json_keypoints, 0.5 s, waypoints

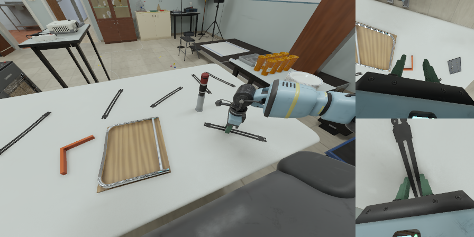R 471 -405 12, 0 0 -100, 76 -65 0, 27. L 400 329 287, 0 0 -100, 0 100 0, 44. Base. Head -21 47. Camera 206 -28 497, 64 -24 -73, -35 -94 0
{"right": {"points": [470.8, -405.5, 132.1, 453.5, -389.6, 12.1, 489.3, -420.1, 12.2]}, "left": {"points": [399.7, 329.4, 407.3, 399.8, 361.2, 287.2, 399.7, 296.9, 287.3]}, "base": [0.0, 0.0, 0.000], "head": [-0.361, 0.819]}

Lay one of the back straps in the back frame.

{"right": {"points": [465.1, -412.5, 217.6, 456.2, -390.2, 98.2, 488.9, -415.7, 98.2]}, "left": {"points": [449.4, 268.0, 379.6, 399.3, 282.9, 266.9, 421.6, 222.6, 267.4]}}
